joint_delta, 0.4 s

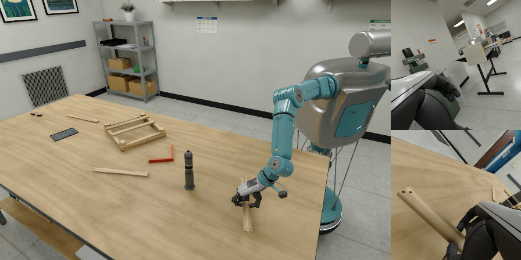R joints -49 115 1 63 94 -54 115, 356 -749 41, 0 0 -100, -45 -89 -1, 13, tips 17 28 106, 17 67 107, 7 45 63. L joints 49 56 -16 122 58 -67 42, 559 254 283, 32 -39 -86, -93 5 -37, 64, tips 15 -6 124, 24 -84 126, 6 -86 125. Torso joints 232. Base. Camera 917 -1142 761, -83 28 -49, 33 94 -2

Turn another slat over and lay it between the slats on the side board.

R792497369642501421423487t501506498i501492497m500500500 L565369471549455364813479t500489500i500510500m500511500 T495 B500500500
